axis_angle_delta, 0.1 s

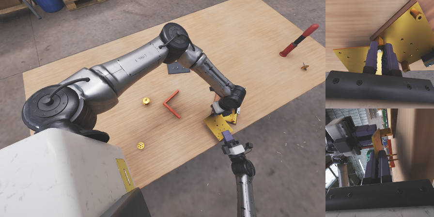R 533 11 39, 17 98 1, 0 1 -100, 3. L 557 126 58, 0 0 -100, 98 -21 0, 12. Base. Head 62 68. Camera 186 50 699, 17 33 -93, 88 -47 0

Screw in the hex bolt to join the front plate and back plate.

right position: 0.1 0.0 0.0; rotation: -0.52 0.84 -0.16 0.1; gripper: 0.0
left position: 0.0 0.0 -0.1; rotation: 0.00 0.00 1.00 27.5
base: 0.0 0.0 0.0
